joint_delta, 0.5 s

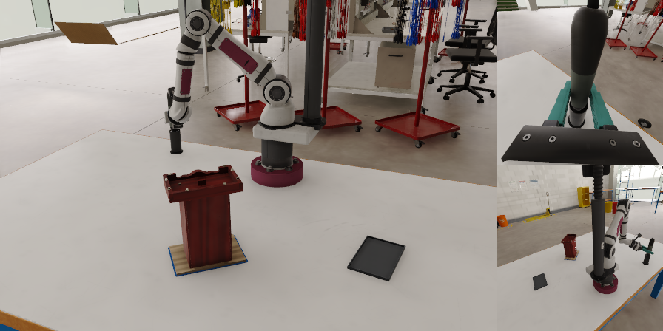R joints 72 43 127 -128 74 -31, -74 -431 120, -70 -59 -40, -64 77 0, 32. Camera 1274 463 649, -83 -37 -41, -40 92 -2

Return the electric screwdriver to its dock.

R499505498500501502517
